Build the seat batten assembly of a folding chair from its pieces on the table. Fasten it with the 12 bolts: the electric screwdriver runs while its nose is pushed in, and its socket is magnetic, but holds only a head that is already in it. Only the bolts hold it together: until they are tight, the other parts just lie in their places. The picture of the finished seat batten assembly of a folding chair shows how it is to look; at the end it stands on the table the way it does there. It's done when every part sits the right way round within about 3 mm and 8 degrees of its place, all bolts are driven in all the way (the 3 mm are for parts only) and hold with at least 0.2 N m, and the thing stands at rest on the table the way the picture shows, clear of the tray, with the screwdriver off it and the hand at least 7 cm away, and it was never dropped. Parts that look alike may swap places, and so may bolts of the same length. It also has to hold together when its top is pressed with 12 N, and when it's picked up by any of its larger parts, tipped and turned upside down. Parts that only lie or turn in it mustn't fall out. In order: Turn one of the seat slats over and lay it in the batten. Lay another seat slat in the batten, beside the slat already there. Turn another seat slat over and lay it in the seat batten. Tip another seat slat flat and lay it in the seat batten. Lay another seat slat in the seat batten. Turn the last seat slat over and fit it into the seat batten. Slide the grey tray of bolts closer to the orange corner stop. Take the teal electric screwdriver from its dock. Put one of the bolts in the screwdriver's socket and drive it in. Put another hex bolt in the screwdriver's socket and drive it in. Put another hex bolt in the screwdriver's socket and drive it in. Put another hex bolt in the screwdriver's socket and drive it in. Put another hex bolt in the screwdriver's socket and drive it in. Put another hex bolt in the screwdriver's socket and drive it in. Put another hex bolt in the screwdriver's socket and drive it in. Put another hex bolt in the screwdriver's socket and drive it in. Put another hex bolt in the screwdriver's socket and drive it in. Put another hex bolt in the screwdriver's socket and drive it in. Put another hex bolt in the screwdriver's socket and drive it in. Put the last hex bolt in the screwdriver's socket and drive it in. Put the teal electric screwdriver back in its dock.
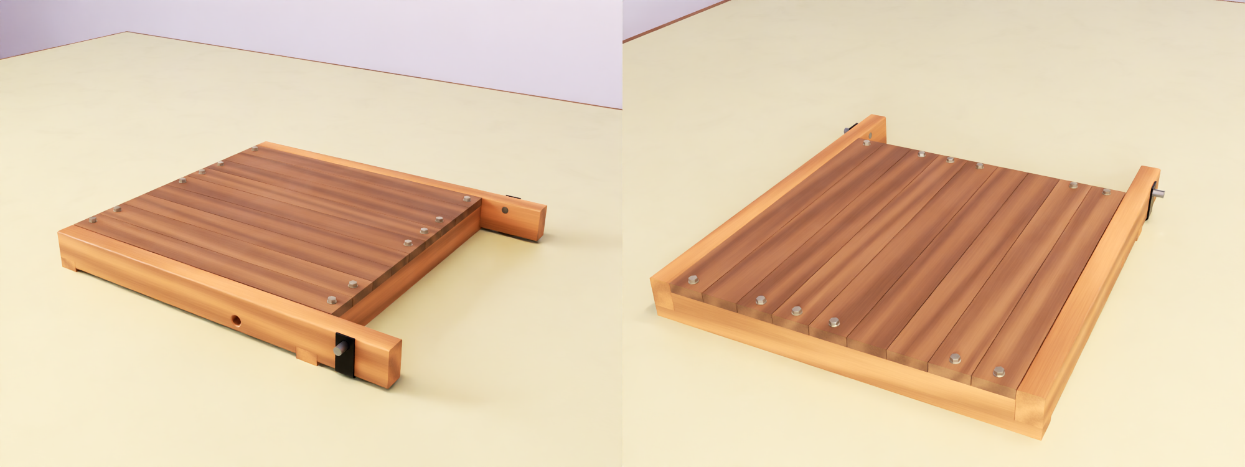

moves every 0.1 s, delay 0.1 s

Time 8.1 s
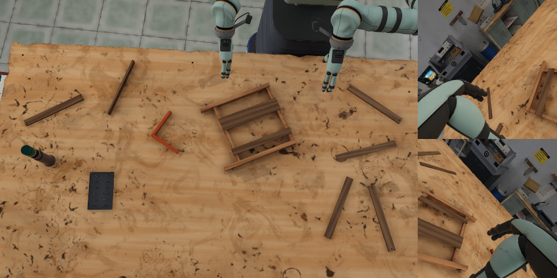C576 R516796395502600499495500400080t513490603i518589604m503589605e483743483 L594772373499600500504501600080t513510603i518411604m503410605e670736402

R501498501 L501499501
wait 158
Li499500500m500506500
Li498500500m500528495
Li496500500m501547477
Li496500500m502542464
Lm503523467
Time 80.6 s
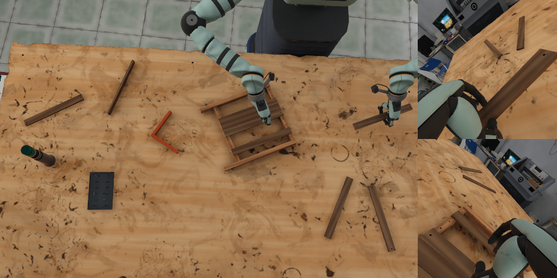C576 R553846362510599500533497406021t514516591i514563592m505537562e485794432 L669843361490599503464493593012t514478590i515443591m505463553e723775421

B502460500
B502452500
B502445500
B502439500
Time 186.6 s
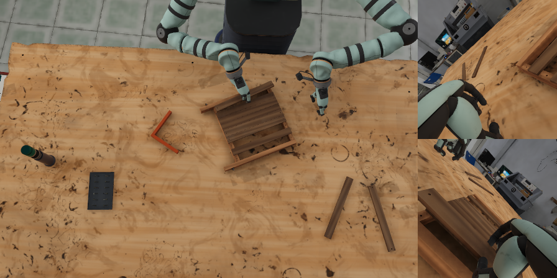C576 R537856384516598486537481409012t513522590i514556591m506538553e460834448 L607846372498600496467503594021t514484591i513437592m505464562e669781418

R500505501499501500500
R501502501
R500502501500501500500
R499502500500502500500
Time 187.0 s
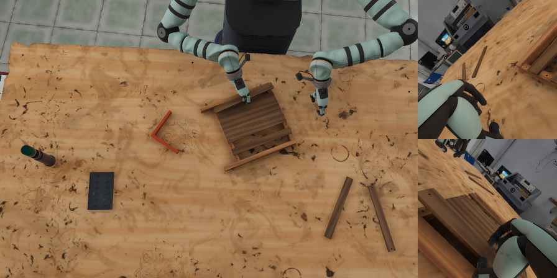C576 R538857384516598485536480409012t513522590i514556591m506538553e461835449 L607846372498600496467503594021t514484591i513437592m505464562e669781418

R499502500499502500500
R500501501499502501500
R500501501500502501500
R500500501500502500500
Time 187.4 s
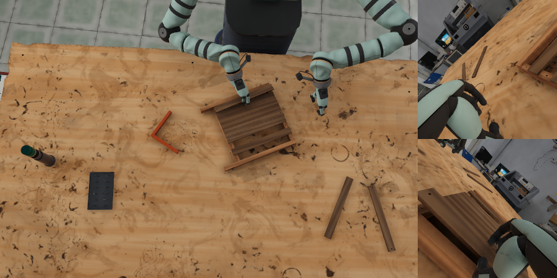C576 R537859384514598484534480408012t513522590i514556591m506538553e462836450 L607846372498600496467503594021t514484591i513437592m505464562e669781418

R500500501
R500500501501501501500
R500500501504501502500
R500500501505500502500
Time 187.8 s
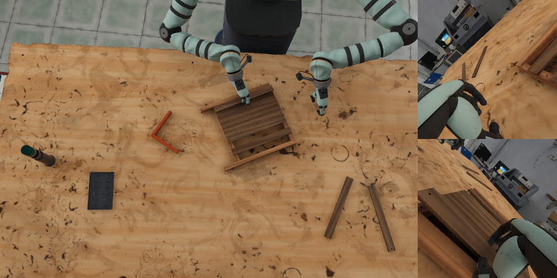C576 R537860384513598487532483407012t513522590i514556591m506538553e463837449 L607846372498600496467503594021t514484591i513437592m505464562e669781418

R500500501506500503500t501510497
R500500501506500503500
R500499500505500502500
R500498500503500501500t501507498i501492497
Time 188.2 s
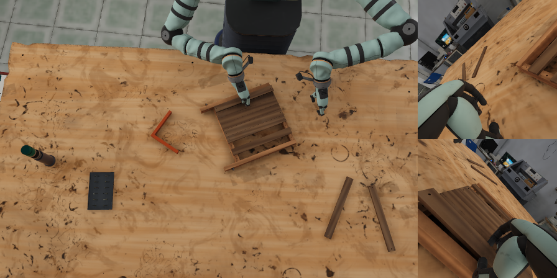C576 R537860384509599495533493406012t513522591i514556591m506538553e465836446 L607846372498600496467503594021t514484591i513437592m505464562e669781418

Rt500502499i500498499
Rt500499500i500501500
Rt500498500i500502500m500500501
hold
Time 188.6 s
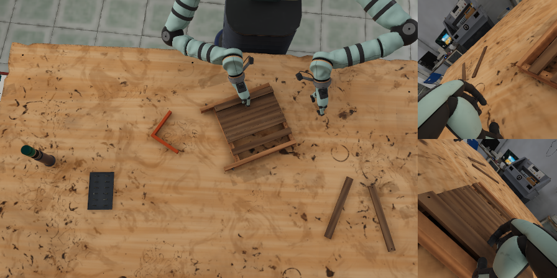C576 R537860384509600496533493406013t514521591i514557591m506538553e465835445 L607846372498600496467503594021t514484591i513437592m505464562e669781418

R499499501501500500500m500499502
Rt500498500i499503500m500499505
R500498501m500500505
Rt500497500i499503500m500500505
